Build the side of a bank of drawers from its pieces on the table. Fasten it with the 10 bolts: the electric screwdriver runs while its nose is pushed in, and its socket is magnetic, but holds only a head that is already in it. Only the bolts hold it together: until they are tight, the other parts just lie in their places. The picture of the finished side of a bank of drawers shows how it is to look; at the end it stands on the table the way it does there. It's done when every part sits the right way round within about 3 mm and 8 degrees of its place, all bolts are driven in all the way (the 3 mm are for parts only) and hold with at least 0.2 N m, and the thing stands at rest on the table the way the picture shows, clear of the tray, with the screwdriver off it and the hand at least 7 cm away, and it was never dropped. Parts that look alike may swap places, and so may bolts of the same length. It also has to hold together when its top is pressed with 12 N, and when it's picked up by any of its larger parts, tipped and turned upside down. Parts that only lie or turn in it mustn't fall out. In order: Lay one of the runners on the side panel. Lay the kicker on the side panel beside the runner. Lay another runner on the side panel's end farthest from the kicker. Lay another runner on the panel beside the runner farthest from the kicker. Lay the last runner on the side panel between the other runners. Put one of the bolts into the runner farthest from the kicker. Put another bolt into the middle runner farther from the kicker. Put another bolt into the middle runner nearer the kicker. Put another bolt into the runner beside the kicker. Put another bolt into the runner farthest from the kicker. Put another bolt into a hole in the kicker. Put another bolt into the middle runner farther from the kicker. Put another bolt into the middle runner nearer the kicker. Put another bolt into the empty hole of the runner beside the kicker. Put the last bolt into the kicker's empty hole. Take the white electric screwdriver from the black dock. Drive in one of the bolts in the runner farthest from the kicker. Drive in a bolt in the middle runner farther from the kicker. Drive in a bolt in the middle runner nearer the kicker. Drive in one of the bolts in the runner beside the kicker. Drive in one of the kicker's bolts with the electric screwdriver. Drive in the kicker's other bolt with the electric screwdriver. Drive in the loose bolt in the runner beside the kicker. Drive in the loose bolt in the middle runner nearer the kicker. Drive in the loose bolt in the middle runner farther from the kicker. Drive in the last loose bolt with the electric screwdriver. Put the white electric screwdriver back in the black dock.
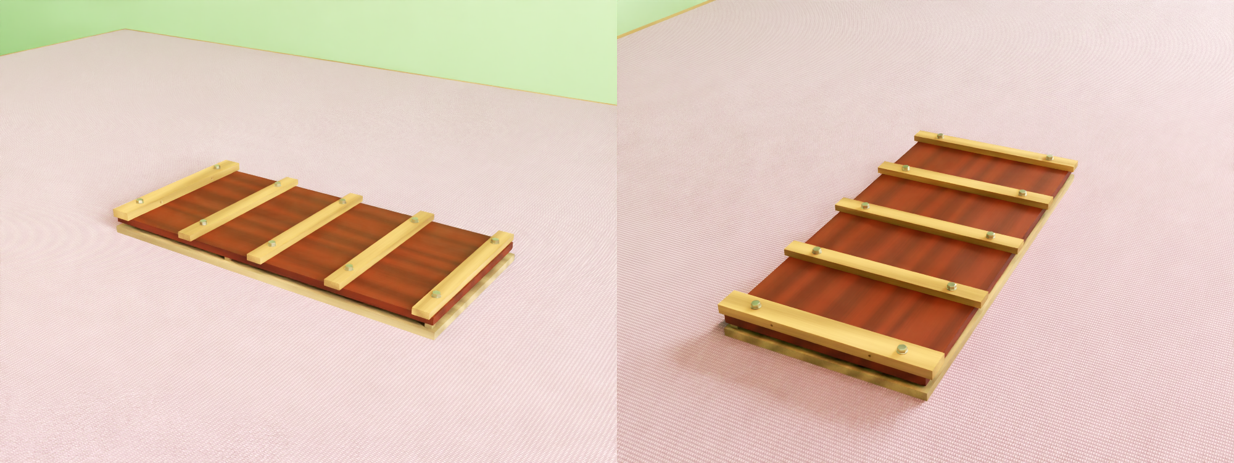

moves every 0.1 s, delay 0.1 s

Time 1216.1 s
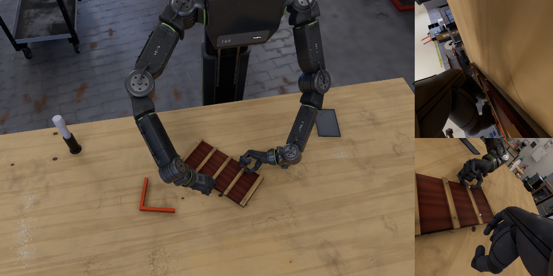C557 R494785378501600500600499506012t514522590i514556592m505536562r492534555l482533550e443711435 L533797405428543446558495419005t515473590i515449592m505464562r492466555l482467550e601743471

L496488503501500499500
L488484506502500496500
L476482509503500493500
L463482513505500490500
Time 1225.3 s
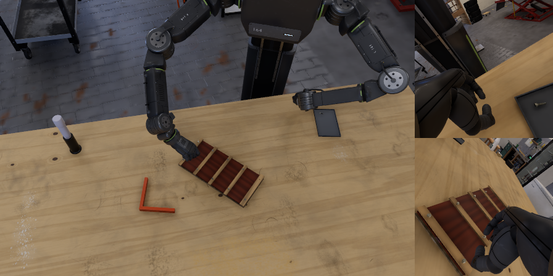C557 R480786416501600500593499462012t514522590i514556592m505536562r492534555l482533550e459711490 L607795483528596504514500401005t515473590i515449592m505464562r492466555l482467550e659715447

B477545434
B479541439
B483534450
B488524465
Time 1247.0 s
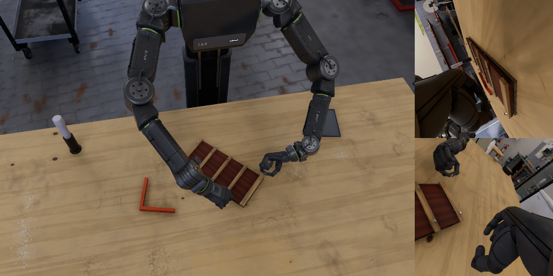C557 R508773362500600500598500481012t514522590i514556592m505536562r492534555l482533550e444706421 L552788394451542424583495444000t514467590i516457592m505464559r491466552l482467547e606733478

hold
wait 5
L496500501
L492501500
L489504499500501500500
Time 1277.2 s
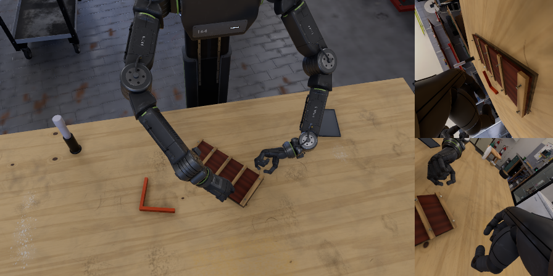C557 R508760362500600500598500481012t514522590i514556592m505536562r492534555l482533550e444692422 L548781394451542424582495444004t515473590i515448592m505464562r491466556l482467550e600723475

hold
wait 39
Rt501498504i499505506m500500506r500500502
Rt501487512i500516513m499507523r500498514l501498507
Rt501475514i501526512m498530539r498514538l500503526
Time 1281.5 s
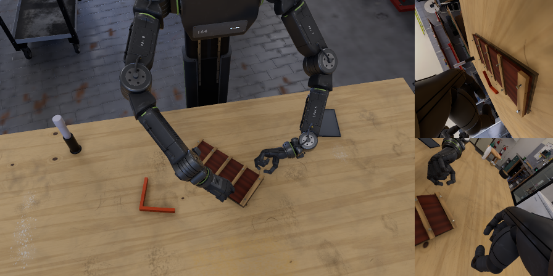C557 R508759362500600500598500481013t514522591i514558593m505536564r492534556l482533550e444692421 L548781394451542424582495444004t515473590i515448592m505464562r491466556l482467550e601723476

Rt499472508i504525505m498549534r497542544l496527539
Rt498481501i502512501m499545518r497555529l492551528
Rt498491498i503506499r500537509l493548509
Rm500510499r501517499l499527497
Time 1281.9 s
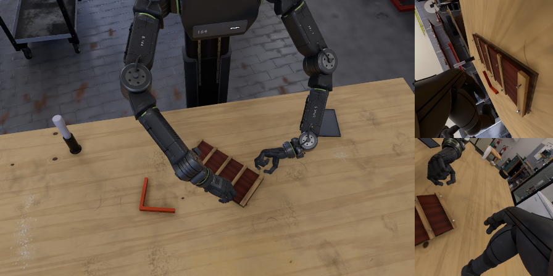C557 R508759362500600500598500481078t514493604i516587605m503580606r489569604l478557591e444692421 L548781394451542424582495444004t515473590i515448592m505464562r491466556l482467550e601723476

Ri501502499r501509498l501511495
Rr500506499l501505497
hold
hold
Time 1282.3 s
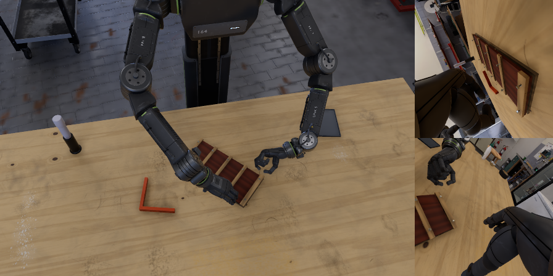C557 R508759362500600500598500481081t513490603i518587605m503590605r490589602l477586586e444692421 L548781394451542424582495444004t515473590i515448592m505464562r491466556l482467550e601723476

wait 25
R498498502500501500500
R496497503500504500500
R492494504501508500500
R488491506502513500500
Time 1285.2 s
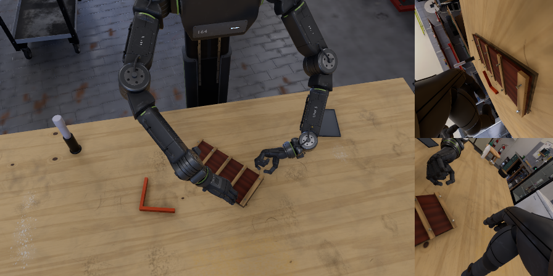C557 R507759363500600500598500478081t513490603i518587605m503590605r490590602l476588586e443691422 L548781394451542424582495444004t515473590i515448592m505464562r491466556l482467550e601723476

R484488508502516499500
R482486510502519497500
R480485512502520495500
R480485513501520493500e468477508
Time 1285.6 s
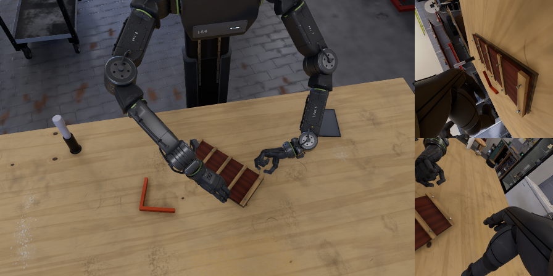C557 R502755365502600502591499459081t513490603i518587605m503590605r490590602l476588586e433686422 L548781394451542424582495444004t515473590i515448592m505464562r491466556l482467550e601723476

R479485514501520491500
R479486514501519490500
R479486514501518488500
R480486515501516486500
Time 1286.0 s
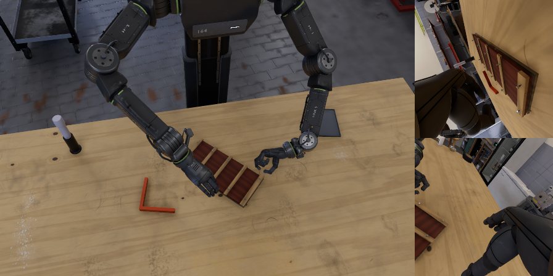C557 R494750369513599500578490438081t513490603i518587605m503590605r490590602l476588586e421677426 L548781394451542424582495444004t515473590i515448592m505464562r491466556l482467550e600722475

R480485515502515484500
R481486516502514483500 L500499501
R482486516502513482500
R483488515502512481500
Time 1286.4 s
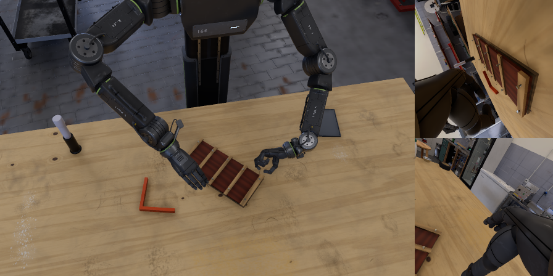C557 R487745374532595498561477424081t513490603i518587605m503590605r490590602l476588586e410674433 L548781394451542424582495444004t515473590i515448592m505464562r491466556l482467550e600722475

R483488514502511480500
R484490513502510480500
R484490513503509480500
R485490513503508480500
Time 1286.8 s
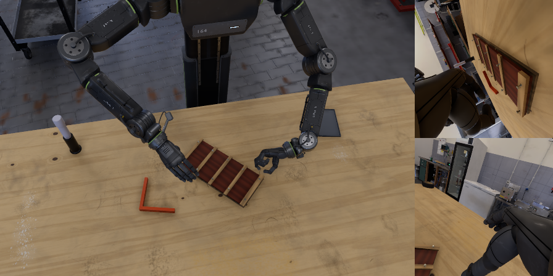C557 R482741378553585494544467416081t513490603i518587605m503590605r490590602l476588585e398682444 L548781394451542424582495444004t515473590i515448592m505464562r491466556l482467550e600722475

R486489513503508479500
R487490513504507479500
R487491513504507479500
R487491512505507479500
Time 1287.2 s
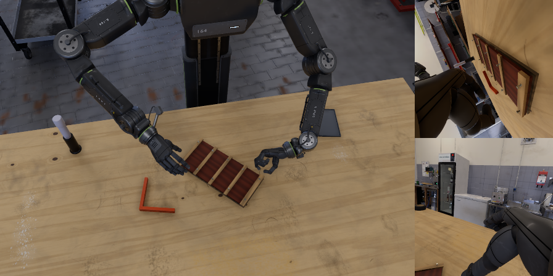C557 R477737382572569491526461412081t513490603i518588605m503590605r490590602l476588585e392687453 L548781394451542424582495444004t515473590i515448592m505464562r491466556l482467550e600722475

R488492512505506479500
R489492511505505479500
R489492511505505479500
R490492510506505479500
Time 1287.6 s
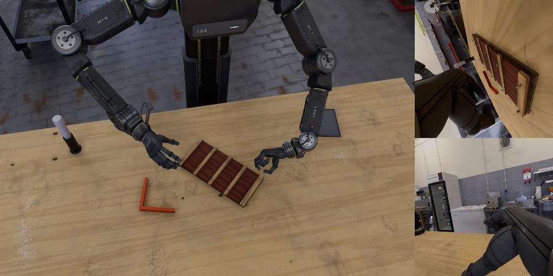C557 R473733386586549489510462408081t513490603i518588605m503590605r490590602l476588585e388687459 L548781394451542424582495444004t515473590i515448592m505464562r491466556l482467550e600722475

R489492510507504479500
R490492510507504479500
R490493510507503480500
R491493510507503480500
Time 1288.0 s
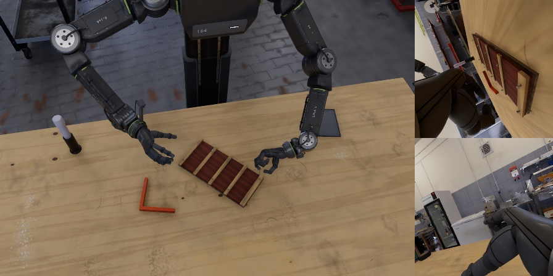C557 R469730389596526487495470405081t513490603i518588605m503590605r490590602l476588585e387687462 L548781394451542424582495444004t515473590i515448592m505464562r491466556l482467550e600722475

R491494510508503480500
R492494510508503481500
R493495510507502483500
R496495508505501487500
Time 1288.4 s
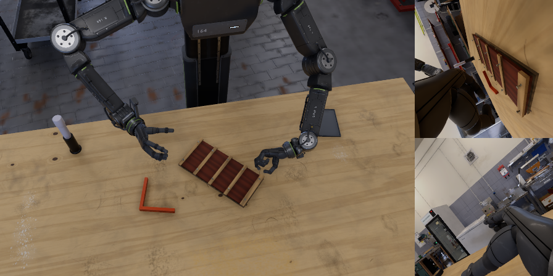C557 R466727392599504485486482403081t513490603i518588605m503590605r490590602l476588585e386688464 L548781394451542424582495444004t515473590i515448592m505464562r491466556l482467550e600722475

R497497506504501491500
R499498503502501495500
hold
hold
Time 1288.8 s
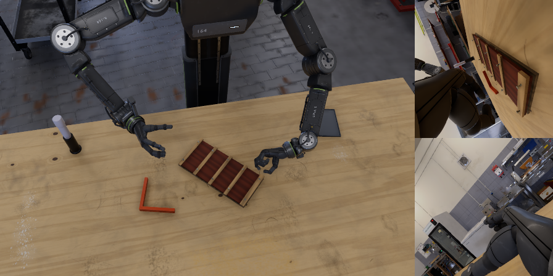C557 R465726394598494483483488402081t513490603i518588605m503590605r490590602l476588585e386688465 L548781394451542424582495444004t515473590i515448592m505464562r491466556l482467550e600722475

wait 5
B499498498
B497490494
B493480487
B490470479
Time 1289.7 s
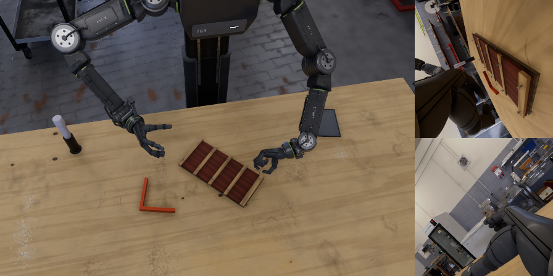C557 R463726394598495483482488402081t513490603i518588605m503590605r490590602l476588585e384688466 L546781394450542424582495443004t515473590i515448592m505464562r491466556l482467550e598722475

B486461472
B483452468
B481446464
B480442460
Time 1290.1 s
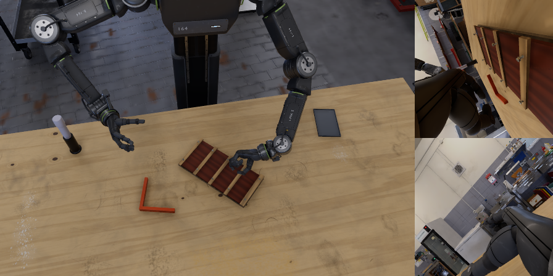C557 R436726400597494475474488404081t513490603i518588605m503590605r490590602l476588585e363688478 L519781393444542428577495437004t515473590i515448592m505464562r491466556l482467550e577722470

B478440458
B477439458
B478440459
B480443461
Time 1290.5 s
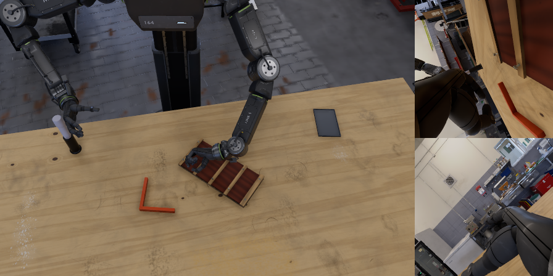C557 R395726414593494464463488408081t513490603i518588605m503590605r490590602l476588585e332688500 L476781397436542436569495428004t515473590i515448592m505464562r491466556l482467550e544722467

B482449464
B484456469
B487464475
B491473481
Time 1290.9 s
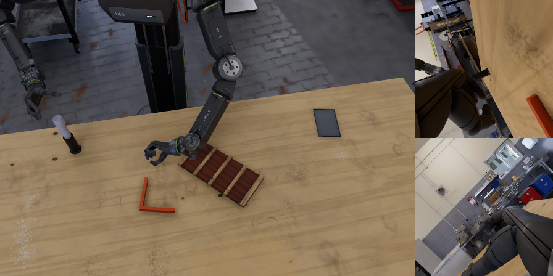C557 R360726431588494454453488412081t513490603i518588605m503590605r490590602l476588585e307688522 L439781405430543443561495421004t515473590i515448592m505464562r491466556l482467550e514722466

B495483488
hold
hold
hold
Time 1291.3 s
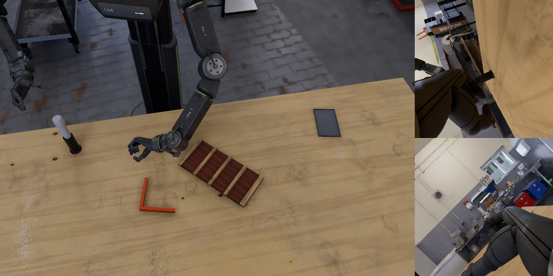C557 R348726437587494450450488414081t513490603i518588605m503590605r490590602l476588585e299689531 L426781409428542446558495419004t515473590i515448592m505464562r491466556l482467550e503722467

hold
hold
hold
hold
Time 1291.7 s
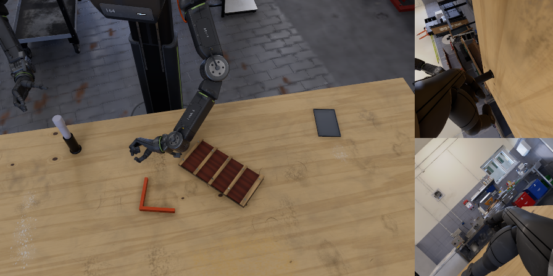C557 R349726437587494450450488414081t513490603i518588605m503590605r490590602l476588585e299688531 L427781408428542446558495419004t515473590i515448592m505464562r491466556l482467550e504722467

hold
hold
hold
hold
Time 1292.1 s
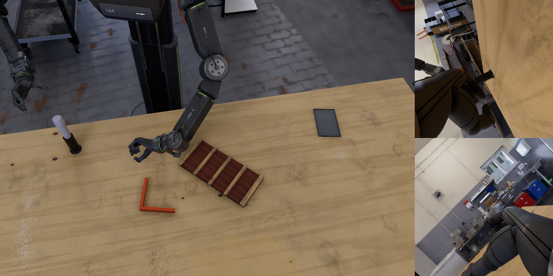C557 R349726437587494450450488414081t513490603i518588605m503590605r490590602l476588585e299688531 L427781408428542446558495419004t515473590i515448592m505464562r491466556l482467550e504722467

hold
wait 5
R501501501
R501508501
R501518501
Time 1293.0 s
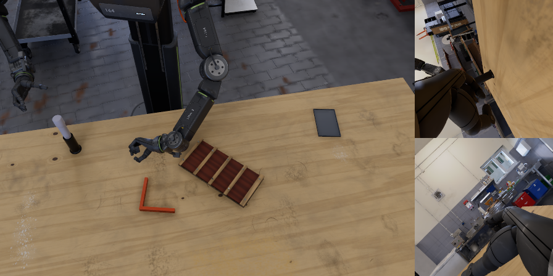C557 R349726437587494450450488414081t513490603i518588605m503590605r490590602l476588585e299688530 L427781408428542446558495419004t515473590i515448592m505464562r491466556l482467550e504722467

R501529502
R501538502
R501545502
R501548502
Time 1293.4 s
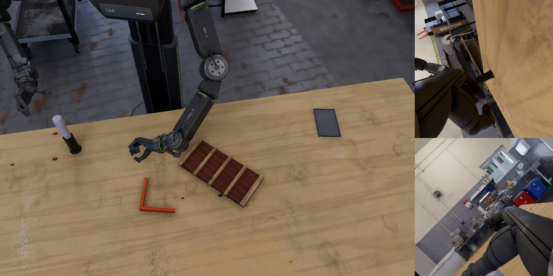C557 R349735437587494451450488414081t513490603i518588605m503590605r490590602l476588585e301693527 L427781408428542446558495419004t515473590i515448592m505464562r491466556l482467550e504722467

R501550502
R501549502
R501545501
R500540501500501500500e518526484
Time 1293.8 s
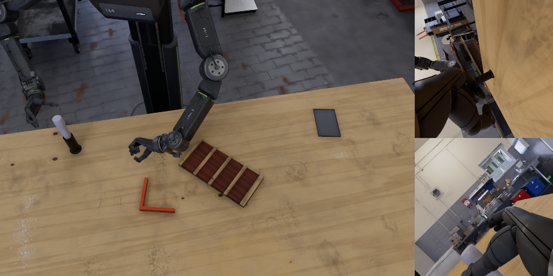C557 R349753438587494451450487414081t513490603i518588605m503590605r490590602l476588585e306704522 L427781408428542446558495419004t515473590i515448592m505464562r491466556l482467550e504722467

R500532501
R501523501
R501512501
R501505502
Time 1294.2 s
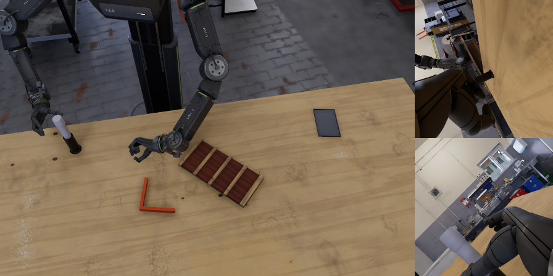C557 R349766438587493450450487414081t513490603i518588605m503590605r490590602l476588585e311713517 L427781408428542446558495419004t515473590i515448592m505464562r491466556l482467550e504722467

hold
hold
hold
hold
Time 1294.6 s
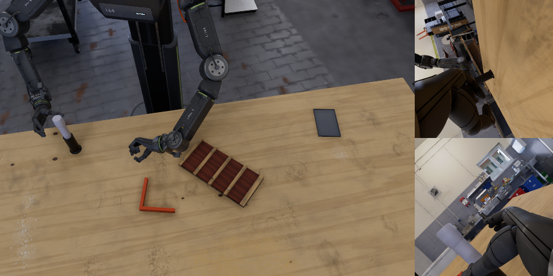C557 R349767438586494450450487415081t513490603i518588605m503590605r490590602l476588585e312714517 L427781408428542446558495419004t515473590i515448592m505464562r491466556l482467550e504722467

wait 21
R501499500
R506499498
R512499495
R521498490
R527497486
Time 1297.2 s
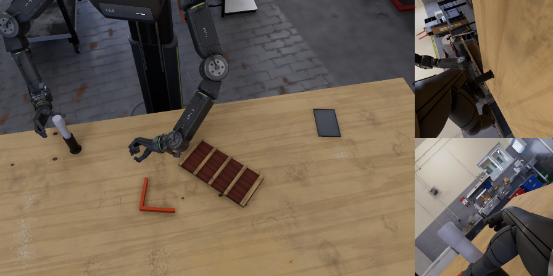C557 R351767436586494450450488414081t513490603i518588605m503590605r490590602l476588585e313714516 L427781408428542446558495419004t515473590i515448592m505464562r491466556l482467550e504722467

R532496484
R535496483
R533496484
R530496486e511506486
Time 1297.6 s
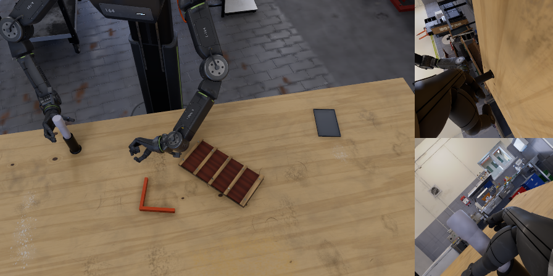C557 R362766430586493450450487414081t513490603i518588605m503590605r490590602l476588585e316717513 L427781408428542446558495419004t515473590i515448592m505464562r491466556l482467550e504722467

R523497489
R518498491
R513499493
R509499495
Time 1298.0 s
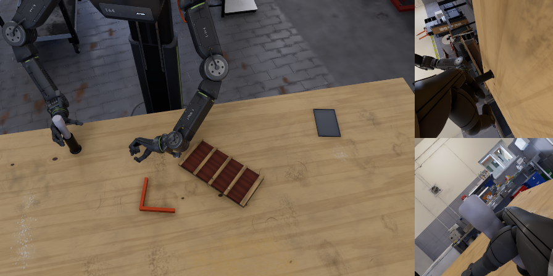C557 R371765426586494450450487414081t513490603i518588605m503590605r490590602l476588585e319719509 L427781408428542446558495419004t515473590i515448592m505464562r491466556l482467550e504722467

R506499498
hold
hold
hold
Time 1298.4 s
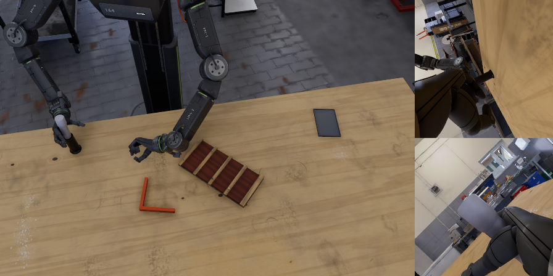C557 R372765425586494450450487414081t513490603i518588605m503590605r490590602l476588585e320719508 L427781408428542446558495419004t515473590i515448592m505464562r491466556l482467550e504722467

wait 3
Ri500501500l501498502
Rt503507502i500485502m500493501r500499500
Rt509527503i500456492m501472496r500480501l501491504
Rt512547495i499447468m501447471r501449485l502468504
Rt511549486i500468450m501454452r502445458l505448485
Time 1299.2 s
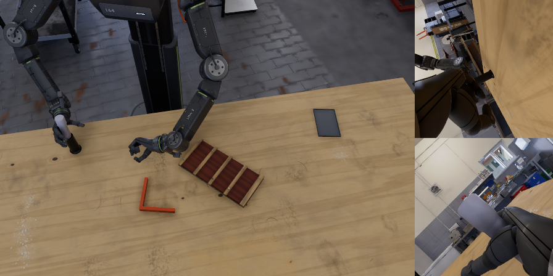C557 R372765425586494450450487414062t516499605i518567606m504579605r490584603l477584588e320719508 L427781408428542446558495419004t515473590i515448592m505464562r491466556l482467550e504722467

Rt508537483i500492459r502467451l504456460
Rt503519488i500504482m500497479r501492464l502479460
Rt501509492i500503489m500500489l500498477
Rt501506494i500503489m500501490r500502487l500503485
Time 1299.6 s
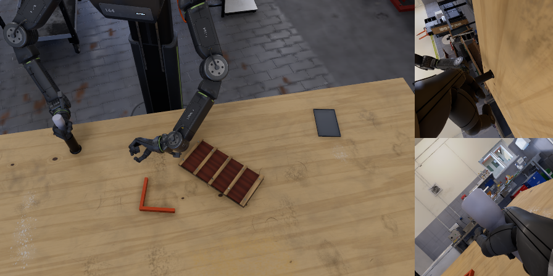C557 R372765425587494450450487414000t528548592i517533563m504533563r492530561l481529560e320719508 L427781408428542446558495419004t515473590i515448592m505464562r491466556l482467550e504722467

Rt500507493i500504488m500502489r500503487
Rt501506494m500502489r500504486l501503485
Ri500506489m500503488r500505485l501504484
Rt501505496i501506487m500503487r500505485l501505483
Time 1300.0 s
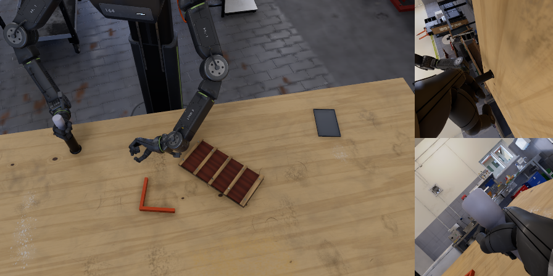C557 R373765425587494450450487414000t528552586i517532562m504532562r492529560l481529559e320720508 L427781408428542446558495419004t515473590i515448592m505464562r491466556l482467550e504722467

Rt501505496i501507488m500505488r500506484l500506482
Rt501506496i501507487m500505487r500507484
Rt500506497r499507483l500507482
Rt500506497i501507486m500506486
Rt500506497r499507482
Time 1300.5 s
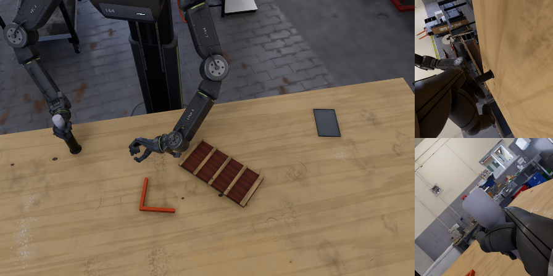C557 R373765425587493450450487414000t529553585i517532561m504532561r492529559l482528558e320720508 L427781408428542446558495419004t515473590i515448592m505464562r491466556l482467550e504722467

Rt500507497i500507486m500507485l500507481
hold
Ri500507486m500506485
Rt499508495i500507485r500508481l500506481
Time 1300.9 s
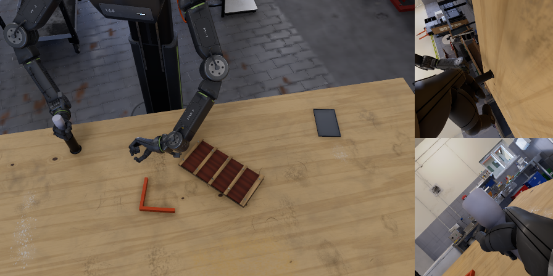C557 R373765425587493451450487414000t529553587i517532561m504532561r492528559l482527558e320720508 L427781408428542446558495419004t515473590i515448592m505464562r491466556l482467550e504722467

Rt499509494m500506484r500508482l500506480
hold
Rt499509494r499508481l500507479
Ri501507485
